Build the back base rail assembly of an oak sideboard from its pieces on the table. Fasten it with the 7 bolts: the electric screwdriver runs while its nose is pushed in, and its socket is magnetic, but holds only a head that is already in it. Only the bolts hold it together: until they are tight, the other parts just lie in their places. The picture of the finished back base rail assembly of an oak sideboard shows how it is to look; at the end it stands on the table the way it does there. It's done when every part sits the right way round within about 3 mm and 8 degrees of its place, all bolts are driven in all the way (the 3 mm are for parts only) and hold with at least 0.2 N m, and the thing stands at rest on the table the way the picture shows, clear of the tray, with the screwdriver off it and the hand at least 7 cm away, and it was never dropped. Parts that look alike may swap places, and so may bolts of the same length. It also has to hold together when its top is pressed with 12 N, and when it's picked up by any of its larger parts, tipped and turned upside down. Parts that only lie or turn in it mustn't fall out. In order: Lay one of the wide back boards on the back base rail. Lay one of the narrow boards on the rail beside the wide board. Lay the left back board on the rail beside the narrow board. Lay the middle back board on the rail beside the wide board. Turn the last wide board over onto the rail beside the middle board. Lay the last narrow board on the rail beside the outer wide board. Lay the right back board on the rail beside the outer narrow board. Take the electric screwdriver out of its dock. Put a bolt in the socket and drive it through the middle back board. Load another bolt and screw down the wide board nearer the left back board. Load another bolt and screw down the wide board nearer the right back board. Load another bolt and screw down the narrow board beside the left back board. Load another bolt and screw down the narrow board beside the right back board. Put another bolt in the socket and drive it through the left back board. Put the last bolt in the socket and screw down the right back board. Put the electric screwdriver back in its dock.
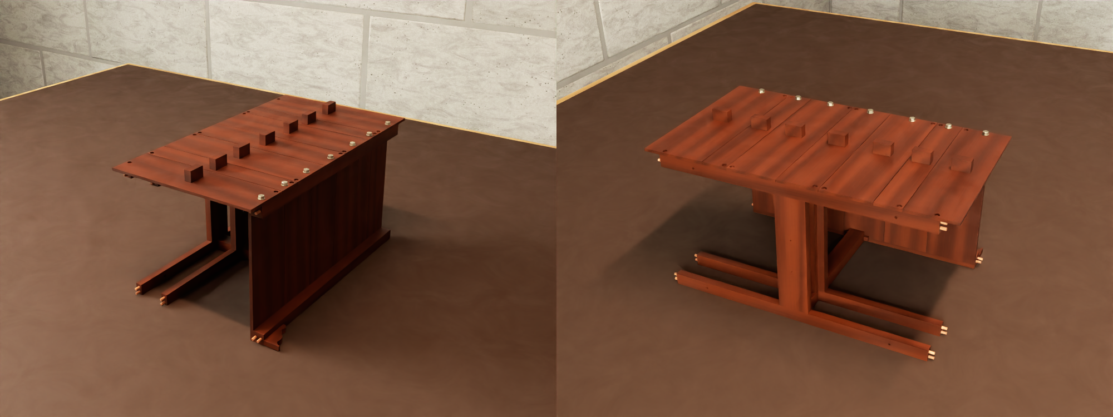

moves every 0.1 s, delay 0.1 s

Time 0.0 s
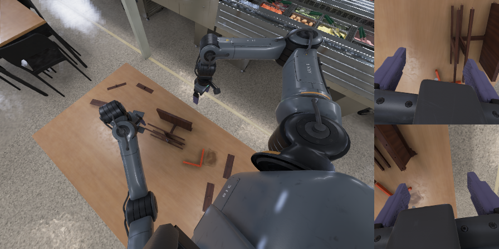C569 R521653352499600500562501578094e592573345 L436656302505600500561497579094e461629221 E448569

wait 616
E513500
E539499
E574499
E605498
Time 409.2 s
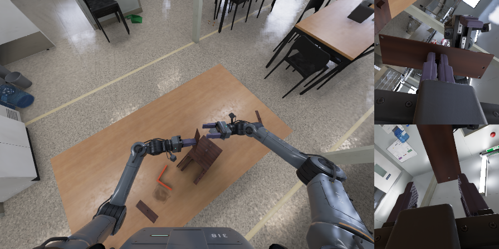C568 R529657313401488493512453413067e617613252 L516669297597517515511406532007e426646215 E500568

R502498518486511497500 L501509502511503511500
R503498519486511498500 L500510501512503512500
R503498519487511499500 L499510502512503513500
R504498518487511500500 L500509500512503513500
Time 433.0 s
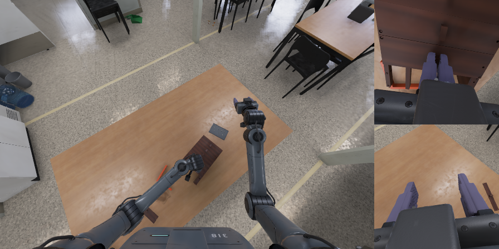C568 R581652352511556582599483498067e575645223 L515717267500600495575497434007e443647215 E500568

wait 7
L499502500500500500515
hold
hold
hold
hold
hold
R503500500500501500500 L501498499
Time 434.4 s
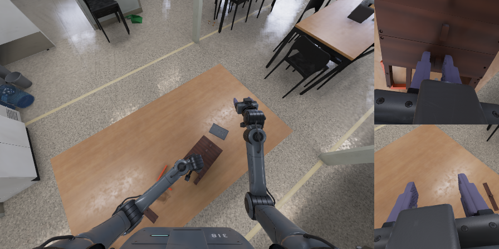C568 R581652352511556582599483498067e576645223 L514717267500600495575497434022e443647215 E500568

R508500500499502500500 L500494499
R518501498497504499497 L498488502
R530501496495507499507 L495481508501499499500
R541500493494509500490 L491477514503498498500
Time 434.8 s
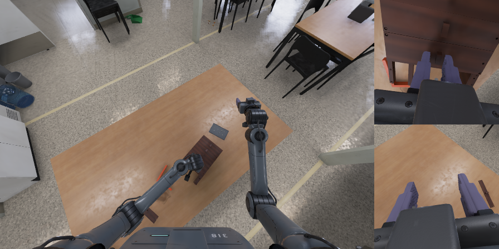C568 R589653352517559579598482493067e578645224 L514712268500600495576497435022e443648213 E500568

R549500491493511500500 L486476522504496498500
R552501490493512500500 L481477529505495497500
R553500489493512500500 L479477535506494496500
R550501487493512500490 L476478536507494496500
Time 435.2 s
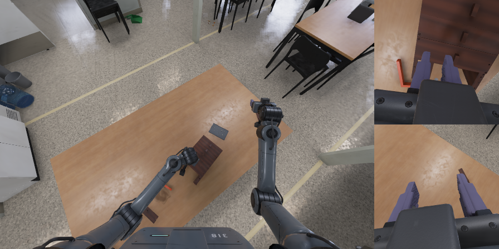C568 R607652348527566570596481480060e582644226 L507703278505600502579497439022e442648212 E500568

R549501485494513500500 L474477535507494497500
R550501483494513500496 L474476535508494497500
R550500482494513501500 L476476536508495497500
R550500480495513502497 L476477537508495497500
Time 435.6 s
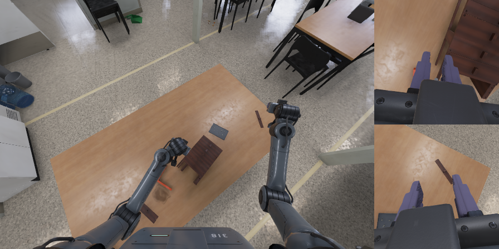C568 R632653341540573555590479462050e591640229 L495691296510598515585499447022e440648212 E500568

R549502478495513502500 L476478537509494497500
R547504477495514502497 L475478536509494497500
R545503477496514502500 L473478536509494498500
R544502476496514502496 L473477536509494498500
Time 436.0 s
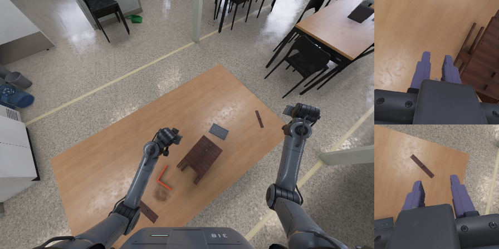C568 R652653331548578541581479445044e598637230 L484681313513595529589502455022e440647216 E500568

R542502473496514503500 L472478537510495498500
R542501472497515503496 L472478536510495498500
R542501471497515504500 L472478535510494498500
R542501470497515504496 L472477535510494498500
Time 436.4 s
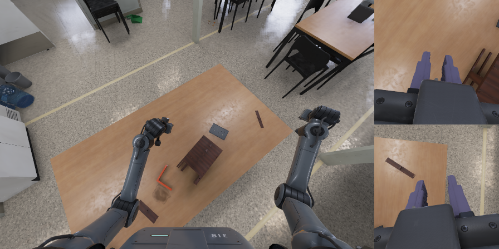C568 R671654320551582526568480430036e604634230 L472671329513589543593505463022e438647222 E500568

R541502469498515505500 L471477535510494499500
R540503468498516505496 L470477534510494499500
R538502467498516505500 L468477534511494499500e480494517
R535501466499516506497 L468477533511494500500
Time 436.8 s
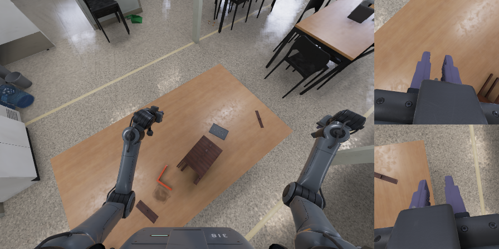C568 R689655306549587512552483416028e611629231 L459661345510581557596507472022e432645229 E500568

R531501467500517507500 L467476531511494500500
R529501466500517507500 L468476530511494500500
R528501465500516507500 L467477530510494500500
R525502466501515507500 L466477530510494500500
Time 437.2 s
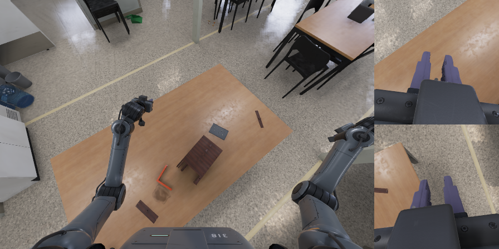C568 R702655292540592501531488406025e617624233 L445651359505571570598511483022e423642236 E500568

R522502467501515507500 L466475530511494501500
R519502469501515508503 L466475529511494501500
R518501470502515509500 L466474527511494501500
R516501471503515509500 L468475524511493501500
